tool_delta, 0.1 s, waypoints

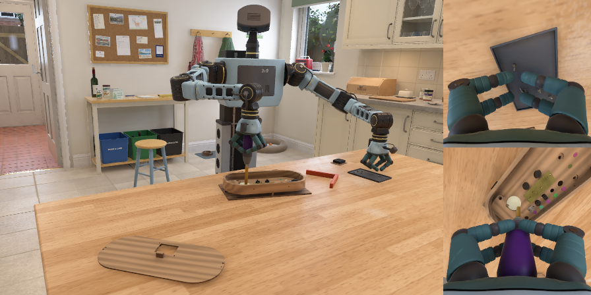R 98 327 1182, -2 100 -1, 86 1 -51, 4, tips 19 -10 107, 19 10 107, -19 12 107, -19 -12 107. L 668 449 1399, 1 100 -2, -94 0 -34, 9, tips 19 12 109, 19 -12 109, -19 -12 109, -19 12 109. Base. Camera 1228, 1 25 97, 100 -2 0

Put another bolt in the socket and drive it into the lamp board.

R501501503500500500496t500509493i500488491m500484487r500514488 L500500500500500500499t500499501i500500500m500500500r500500500 B500500500
